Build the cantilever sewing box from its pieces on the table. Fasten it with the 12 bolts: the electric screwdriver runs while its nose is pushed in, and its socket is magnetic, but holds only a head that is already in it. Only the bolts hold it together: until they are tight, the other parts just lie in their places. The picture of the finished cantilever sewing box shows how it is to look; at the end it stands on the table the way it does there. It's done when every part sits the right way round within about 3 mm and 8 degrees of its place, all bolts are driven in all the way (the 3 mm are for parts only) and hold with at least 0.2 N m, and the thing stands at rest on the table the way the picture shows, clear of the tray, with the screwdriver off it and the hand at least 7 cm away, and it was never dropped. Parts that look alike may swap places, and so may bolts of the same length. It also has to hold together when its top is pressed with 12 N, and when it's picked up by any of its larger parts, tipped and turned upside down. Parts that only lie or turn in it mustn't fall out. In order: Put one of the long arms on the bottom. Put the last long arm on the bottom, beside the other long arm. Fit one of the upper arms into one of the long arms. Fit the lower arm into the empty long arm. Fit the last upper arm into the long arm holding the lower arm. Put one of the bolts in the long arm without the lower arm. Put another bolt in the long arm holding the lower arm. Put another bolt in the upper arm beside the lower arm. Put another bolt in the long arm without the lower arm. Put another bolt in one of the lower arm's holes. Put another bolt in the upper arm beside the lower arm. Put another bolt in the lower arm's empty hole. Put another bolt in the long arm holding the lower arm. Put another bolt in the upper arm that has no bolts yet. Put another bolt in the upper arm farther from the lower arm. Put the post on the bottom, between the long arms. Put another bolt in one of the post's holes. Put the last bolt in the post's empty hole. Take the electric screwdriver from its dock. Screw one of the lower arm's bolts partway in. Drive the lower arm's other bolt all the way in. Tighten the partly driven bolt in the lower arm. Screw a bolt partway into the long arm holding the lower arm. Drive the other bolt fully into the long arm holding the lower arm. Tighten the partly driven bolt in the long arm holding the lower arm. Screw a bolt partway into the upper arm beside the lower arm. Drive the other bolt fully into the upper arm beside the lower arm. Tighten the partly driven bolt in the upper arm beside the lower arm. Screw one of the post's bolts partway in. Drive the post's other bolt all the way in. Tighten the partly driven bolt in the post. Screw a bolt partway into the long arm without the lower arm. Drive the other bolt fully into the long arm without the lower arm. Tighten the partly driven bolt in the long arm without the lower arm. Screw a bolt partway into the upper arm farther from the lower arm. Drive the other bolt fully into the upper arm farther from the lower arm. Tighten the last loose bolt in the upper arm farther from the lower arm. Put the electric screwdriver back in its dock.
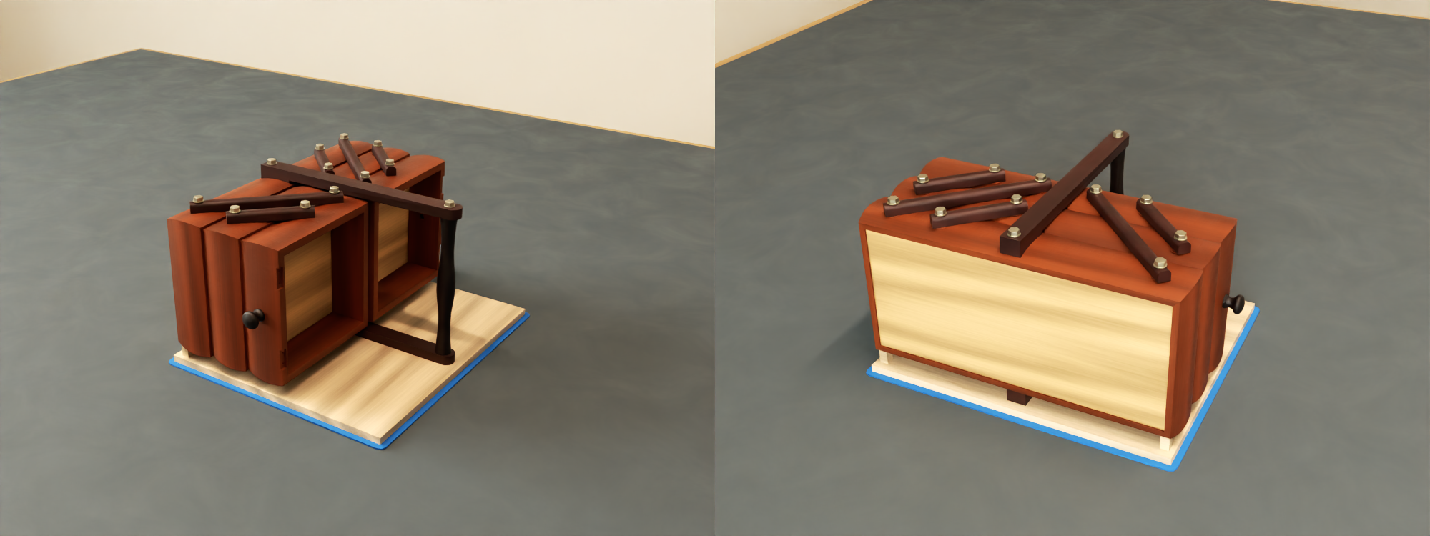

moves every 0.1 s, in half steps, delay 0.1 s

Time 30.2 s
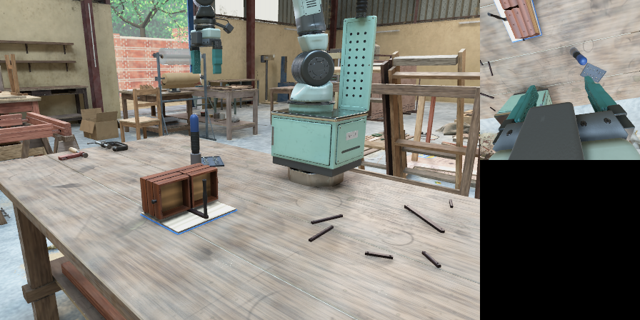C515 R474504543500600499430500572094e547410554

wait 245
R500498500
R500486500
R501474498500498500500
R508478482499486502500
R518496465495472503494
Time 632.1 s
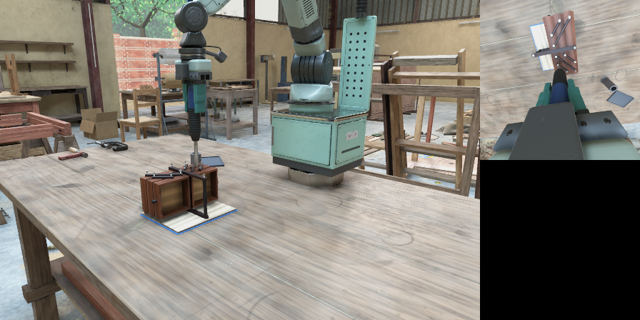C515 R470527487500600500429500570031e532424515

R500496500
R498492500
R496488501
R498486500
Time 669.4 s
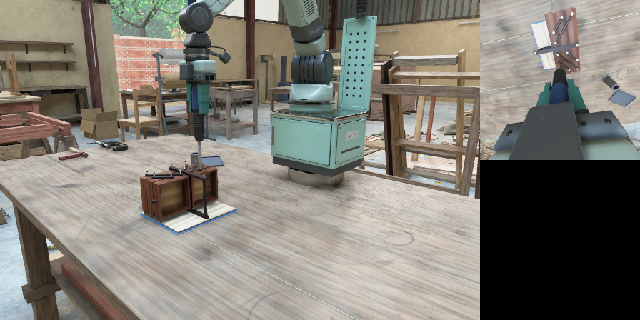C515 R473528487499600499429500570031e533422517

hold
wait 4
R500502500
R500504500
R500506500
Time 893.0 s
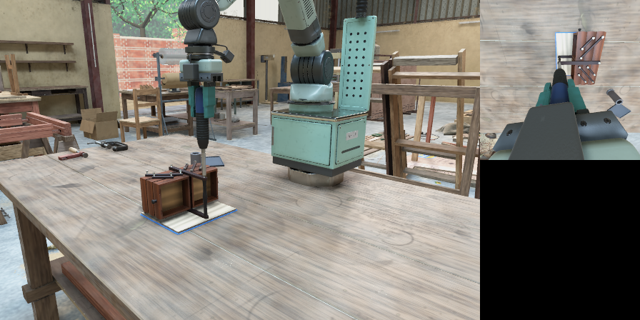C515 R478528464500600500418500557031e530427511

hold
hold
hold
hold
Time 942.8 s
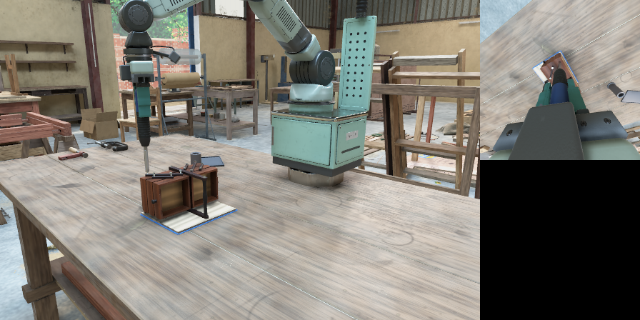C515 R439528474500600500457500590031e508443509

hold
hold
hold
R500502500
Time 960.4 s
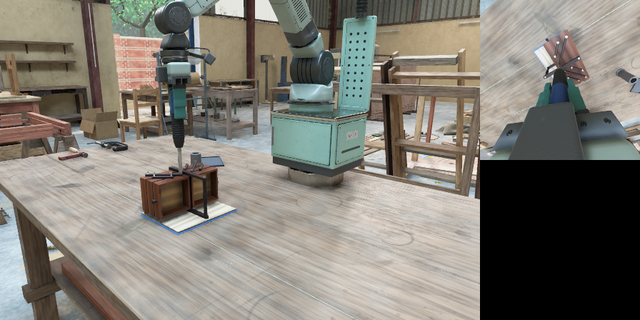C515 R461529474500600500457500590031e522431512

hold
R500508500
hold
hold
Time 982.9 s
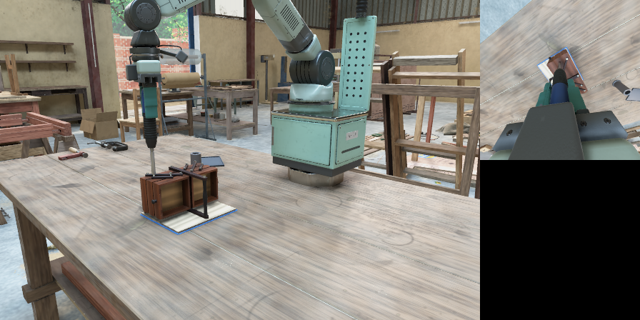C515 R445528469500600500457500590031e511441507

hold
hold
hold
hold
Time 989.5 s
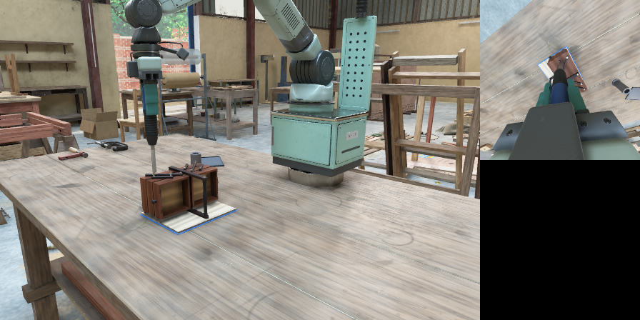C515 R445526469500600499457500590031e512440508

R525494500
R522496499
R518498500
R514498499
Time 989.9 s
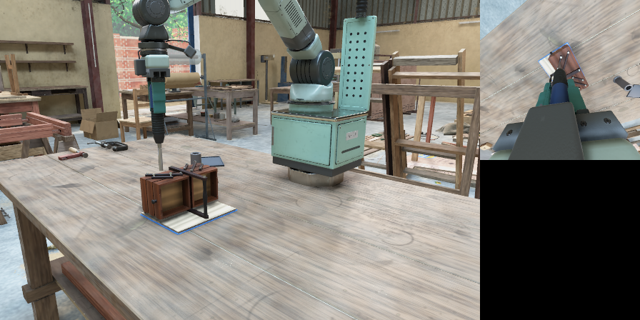C515 R450525469500600499457500590031e515437509

R508498500
hold
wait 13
R502498500
R504498499
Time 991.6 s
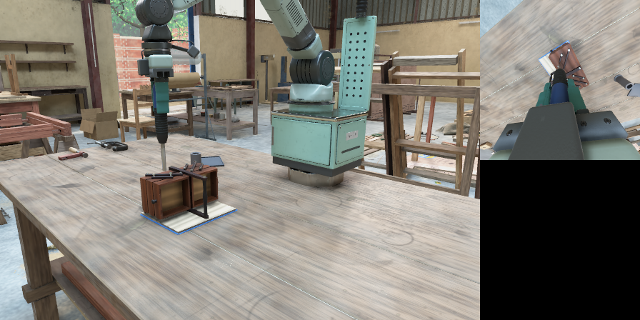C515 R452525469500600499457500590031e516436509

R506500499
R508500500
R508500500
R508498500
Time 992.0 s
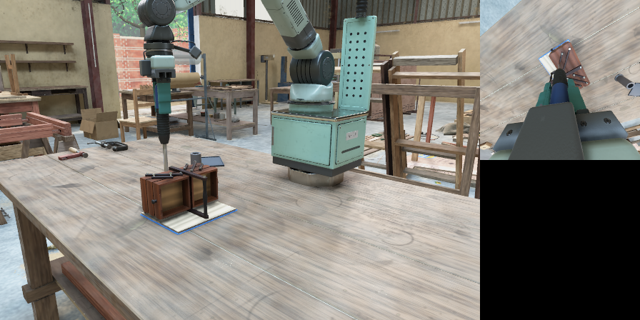C515 R453525469500600499457500590031e517436509

R508500500
R508500500
R508500500
R506500501
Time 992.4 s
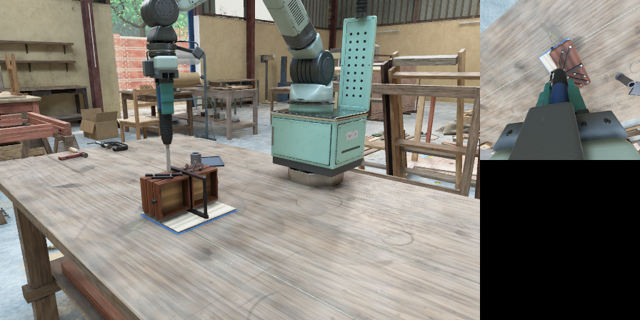C515 R455526469500600499457500590031e518435509

hold
R500500500
R500500500
R500502500
R500502500
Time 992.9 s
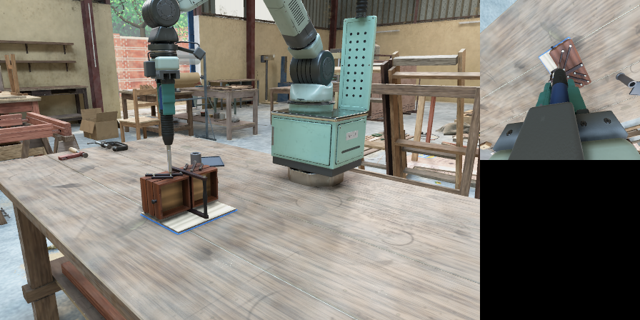C515 R455526469500600499457500590031e518434509

R500502500
hold
R500500500
R500500500
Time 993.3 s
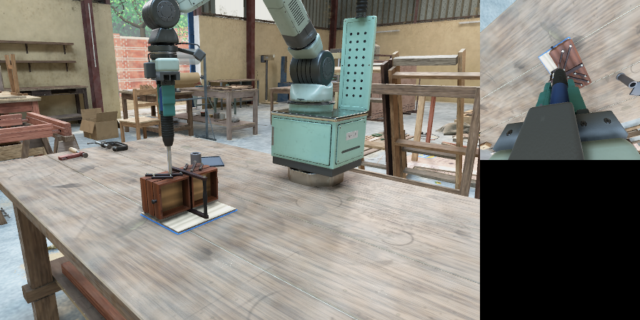C515 R455527469500600500457500590031e518435509

R500502500
hold
R500498500
hold
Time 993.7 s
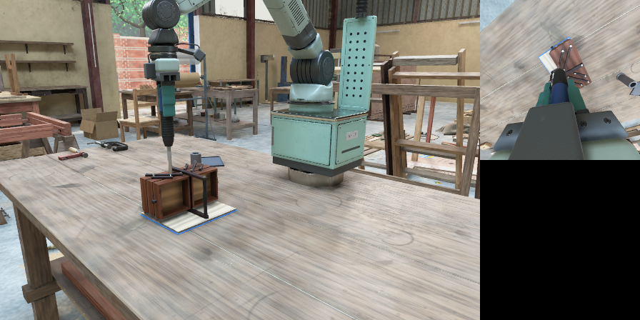C515 R455527469500600500457500590031e518435509

hold
hold
hold
hold
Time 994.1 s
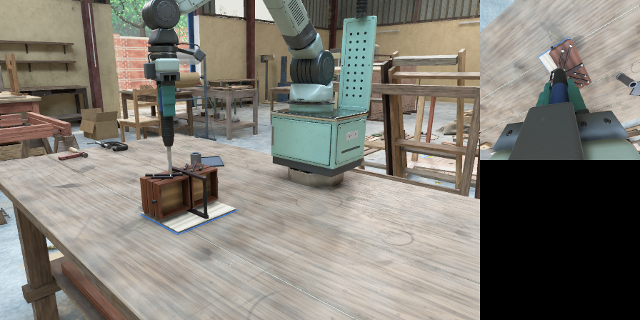C515 R455527469500600500457500590031e518435509

hold
hold
hold
hold
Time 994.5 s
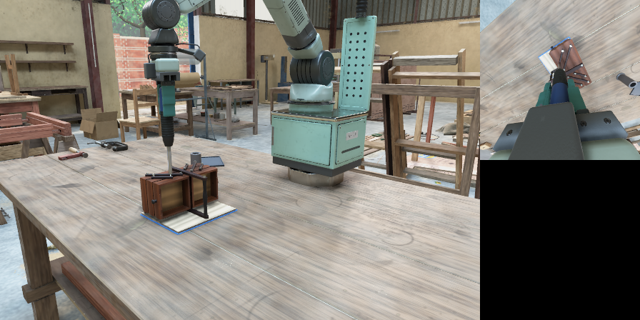C515 R455527469500600500457500590031e518435509

hold
hold
R502496501
R502498501
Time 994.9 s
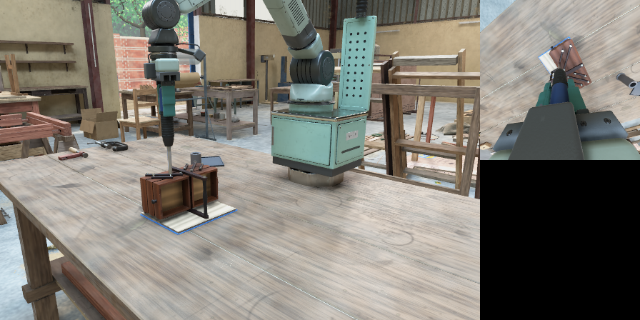C515 R455527469500600500457500590031e518435509

hold
R500502500
hold
hold
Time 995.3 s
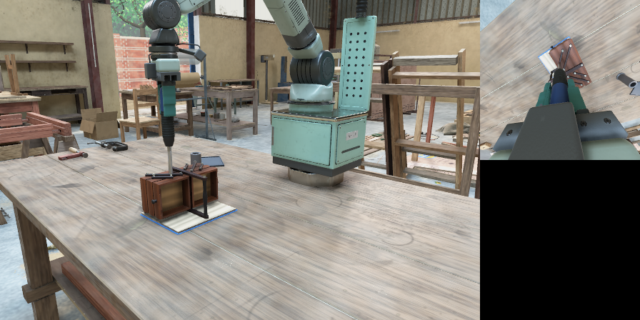C515 R456527469500600499457500590031e518434509

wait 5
R500502500
R500504500
R500508500
R500510500
hold
R500508500
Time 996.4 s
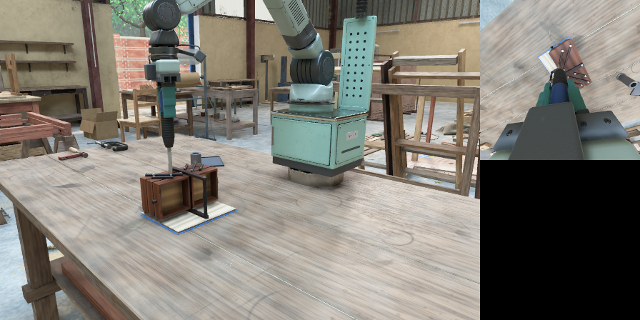C515 R456528469500600500457500590031e518435509

hold
hold
hold
hold
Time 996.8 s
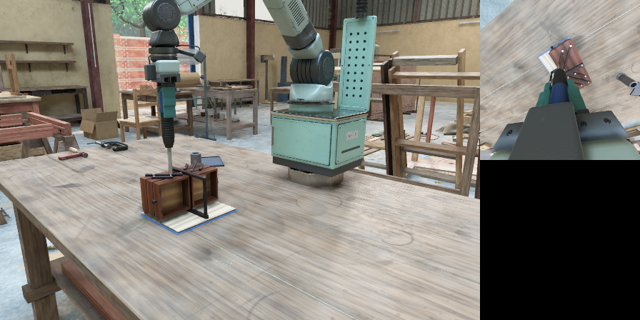C515 R456528469500600500457500590031e518435509

hold
hold
hold
hold
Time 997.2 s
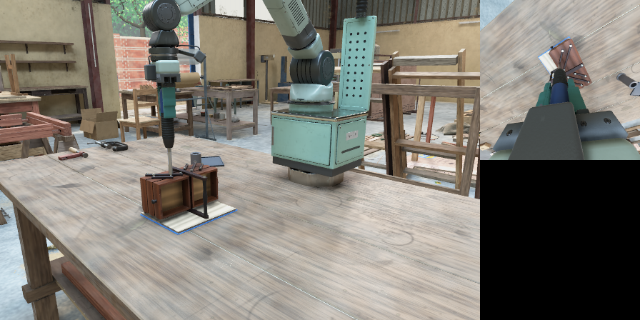C515 R456528469500600500457500590031e518435509

hold
hold
R500506500
hold
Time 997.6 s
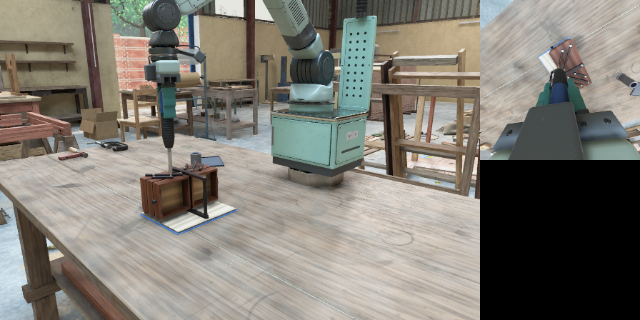C515 R456528469500600500457500590031e518435509

hold
hold
R500502500
R500498500
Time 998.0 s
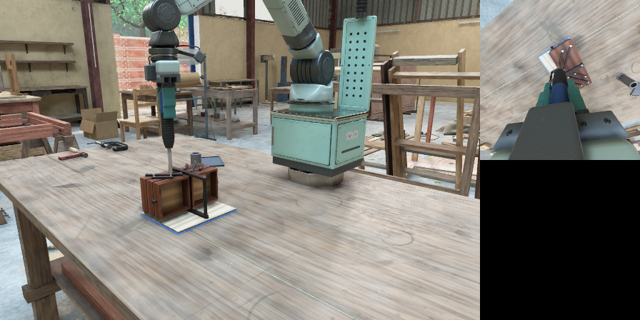C515 R456528469500600500457500590031e518435509

hold
hold
hold
R500500500
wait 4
R500502500
R500506500
R500508500
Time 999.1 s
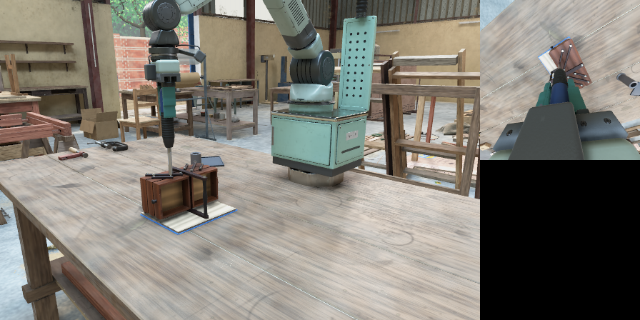C515 R456528469500600500457500590031e518435509

R500510500
hold
hold
hold
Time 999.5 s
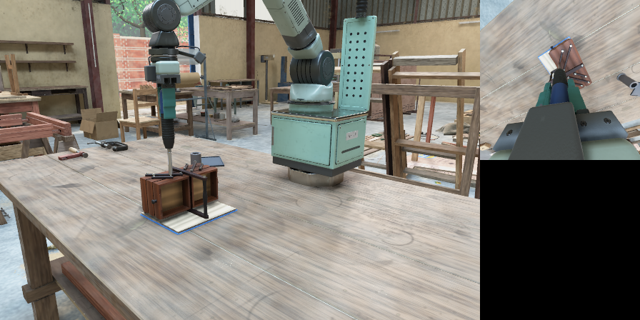C515 R456529469500600500457500590031e518435509

hold
hold
R500508500
hold
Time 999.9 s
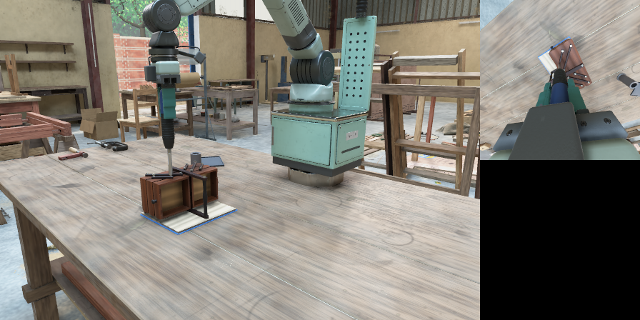C515 R456529469500600500457500590031e518435509

hold
hold
hold
hold
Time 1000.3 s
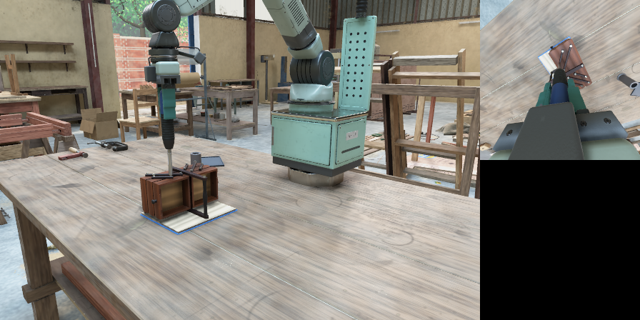C515 R456529469500600500457500590031e518435508

hold
R500508500
hold
hold
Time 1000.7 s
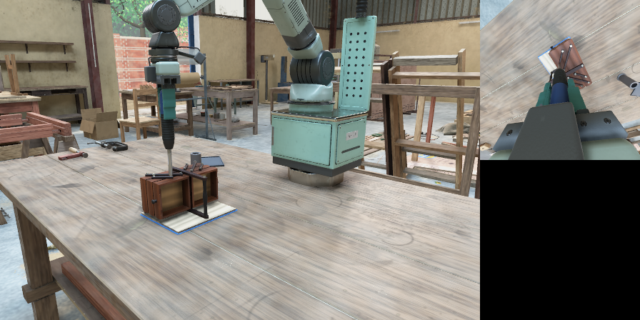C515 R456529469500600500457500590031e518435508

hold
hold
hold
hold
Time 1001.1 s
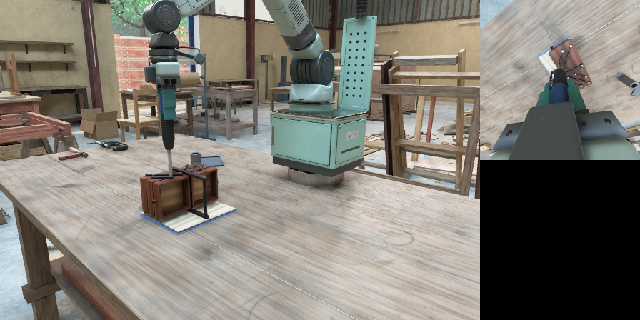C515 R455529469500600500457500590031e518435508

hold
hold
R500508500
hold
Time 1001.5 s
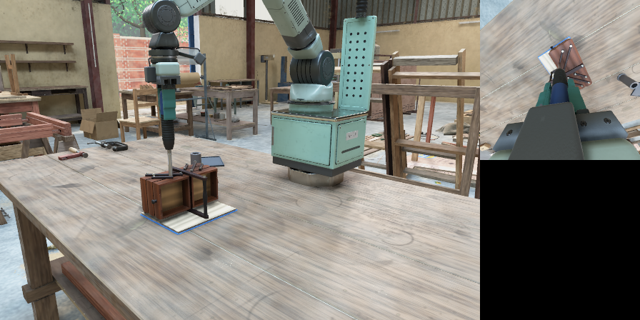C515 R455529469500600500457500590031e518435508

hold
hold
hold
hold
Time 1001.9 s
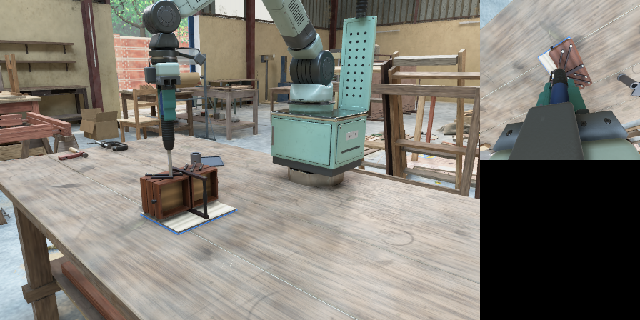C515 R455529469500600500457500590031e518435508

hold
R500506502
hold
R500498500
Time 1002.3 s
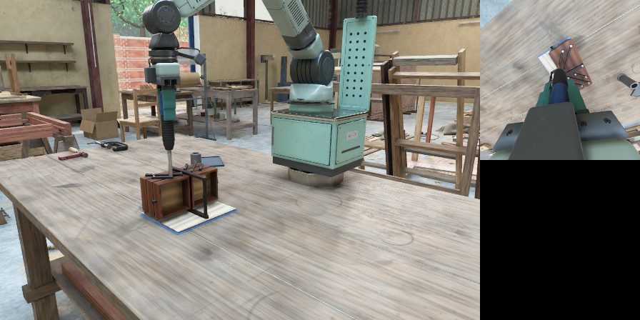C515 R456529469500600500457500590031e518435508

R500494500
hold
hold
hold
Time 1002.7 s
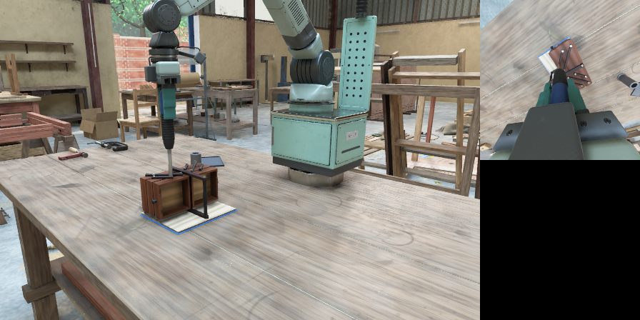C515 R456529469500600499457500590031e518435509

hold
hold
hold
hold
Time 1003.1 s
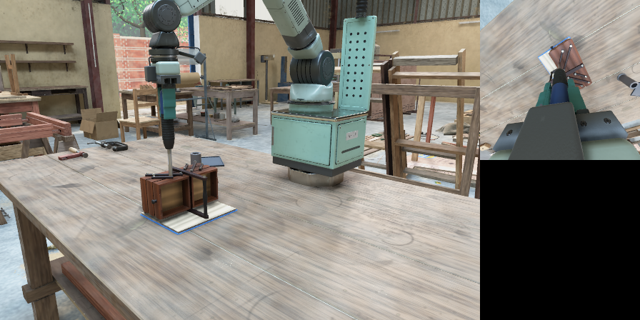C515 R456529469500600499457500590031e518435509

R500496500
R500494500
R500492500
R500490500
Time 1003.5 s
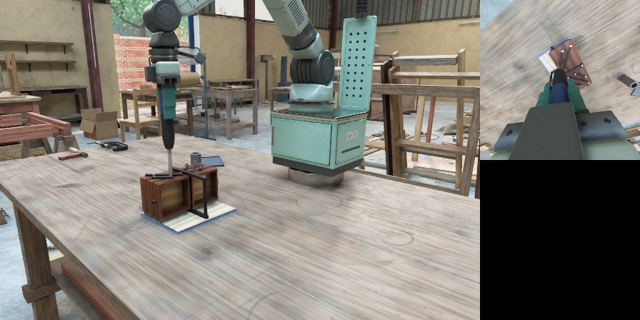C515 R456529469500600499457500590031e518435509

hold
hold
hold
hold
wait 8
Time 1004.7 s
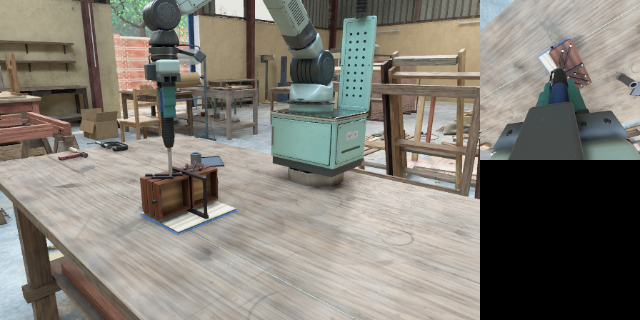C515 R456528469500600500457500590031e518435509

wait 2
R500494500
R496486499
R487482499
R473486500
R463494501
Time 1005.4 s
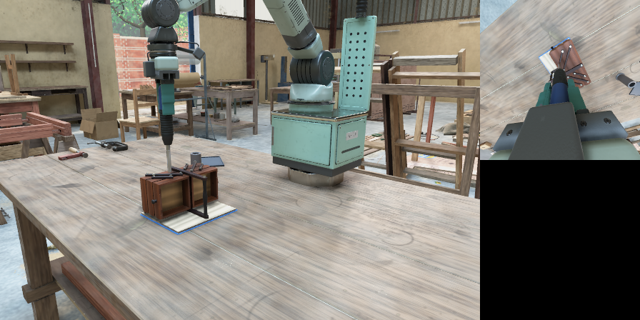C515 R454526469500600499457500590031e518435509

R461498501
R467500498
R473502498
R481504498
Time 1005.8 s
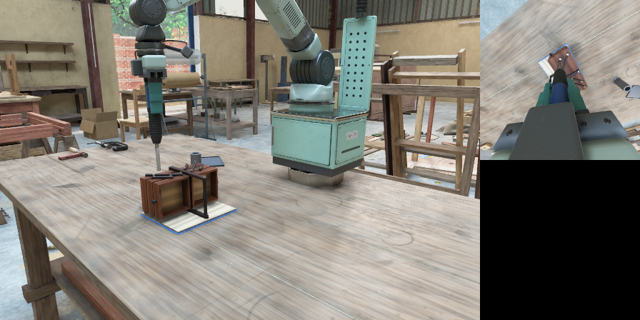C515 R447525469500600500457500590031e513439508

R492506500
R498506500
R500506502
hold
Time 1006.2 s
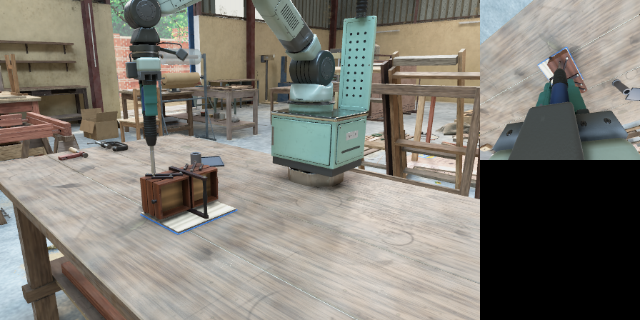C515 R445527468500600499457501590031e511441508

R500502500
hold
hold
R500496500
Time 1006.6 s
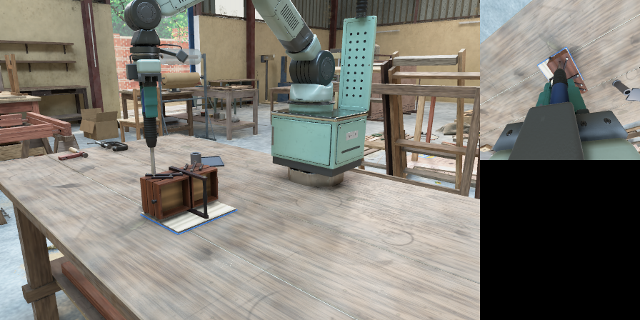C515 R445528469500600499457500590031e511441508

hold
hold
hold
R500500500
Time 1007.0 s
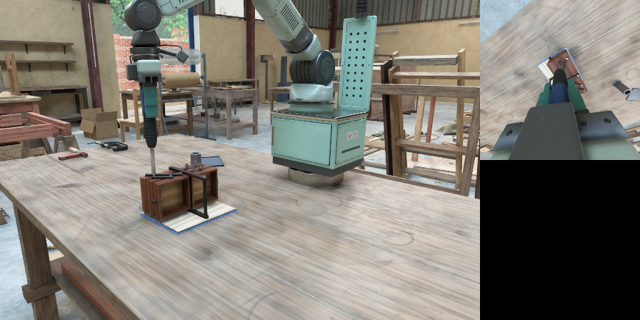C515 R445528469500600499457500590031e511441508

R500504500
R500508500
R500510500
R500510500
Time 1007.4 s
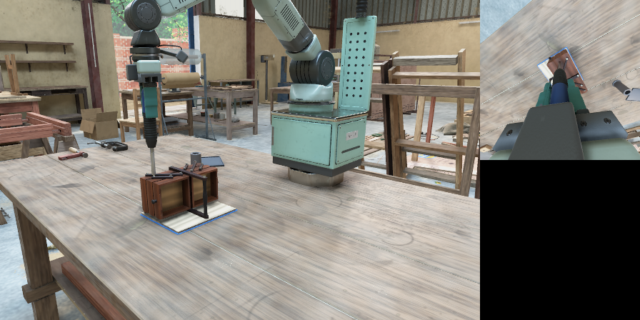C515 R445528469500600500457500590031e511441508

hold
hold
hold
hold
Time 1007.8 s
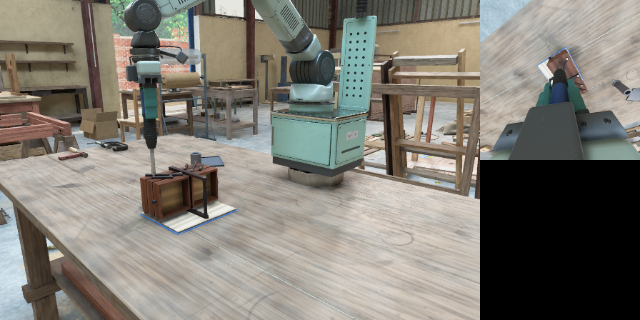C515 R445528469500600500457500590031e511441507

hold
hold
hold
hold
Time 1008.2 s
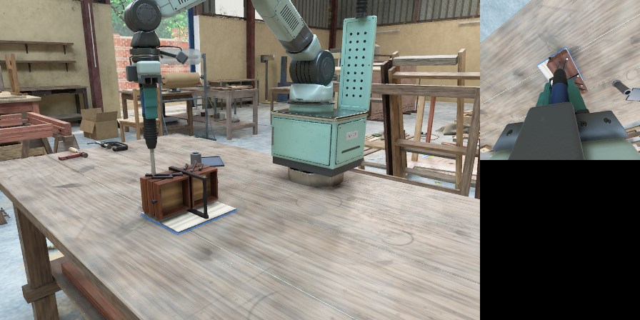C515 R445528468500600500457500590031e511442507

hold
R500502502
R500498502
R502496500
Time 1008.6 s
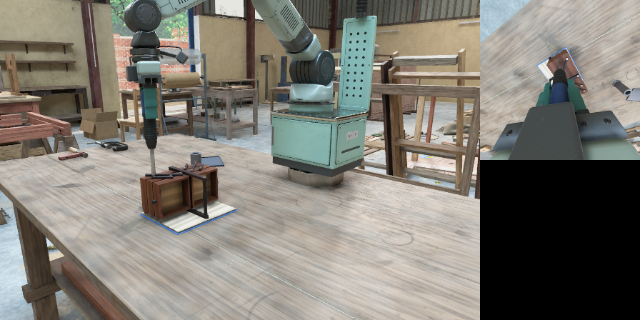C515 R445528469500600500457500590031e511441508

R502494500
R500492500
hold
R500494500
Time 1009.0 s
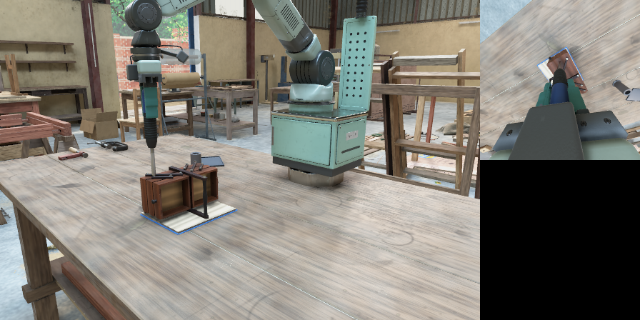C515 R445528469500600499457500590031e511441508

hold
hold
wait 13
R500500500
R498504500
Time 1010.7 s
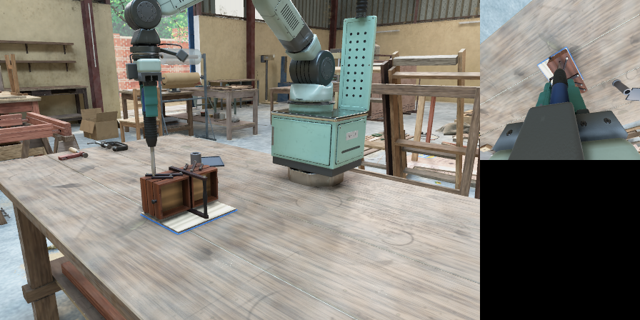C515 R445527469500600499457500590031e511441508

hold
hold
R500498500
hold
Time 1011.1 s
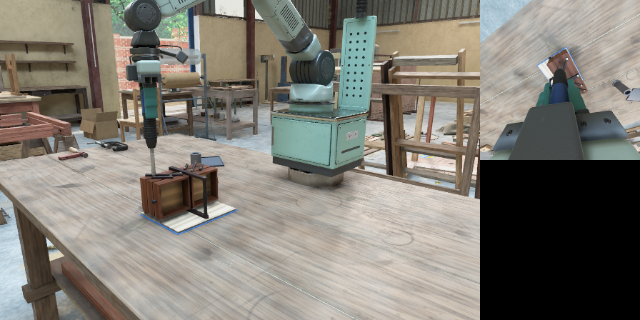C515 R445528469500600499457501590031e511441508

hold
hold
hold
hold
